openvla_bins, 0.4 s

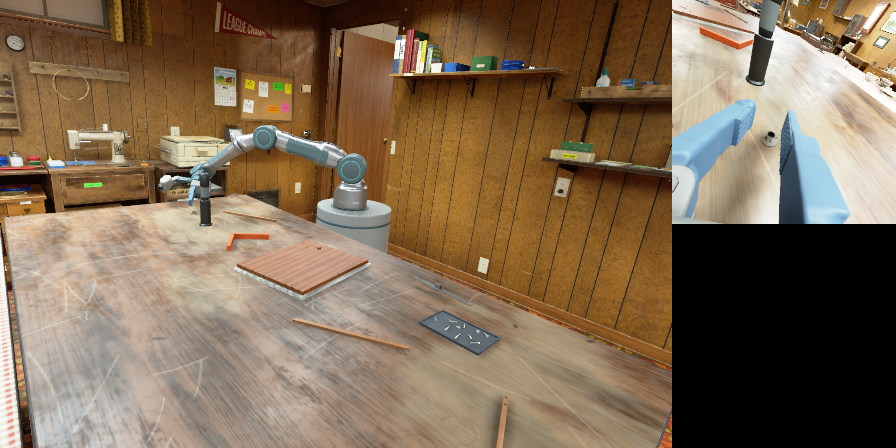R -606 -93 1600, 13 59 -80, -97 -8 -22, 36. Base. Camera 1213, 7 -96 -28

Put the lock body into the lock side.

128 130 127 128 128 128 85 128 128 128
